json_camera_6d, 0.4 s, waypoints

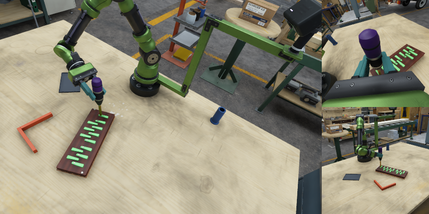R -247 -51 707, 61 79 -1, -65 49 -58, 37. Camera 1460, 18 -64 -74
{"arm": {"position": [-0.247, -0.051, 0.707], "rotation": [0.451, -0.360, -0.817, -0.651, 0.493, -0.577], "gripper": 0.037}}

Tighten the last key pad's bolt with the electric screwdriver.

{"arm": {"position": [-0.247, -0.049, 0.710], "rotation": [0.461, -0.356, -0.813, -0.649, 0.489, -0.583], "gripper": 0.000}}
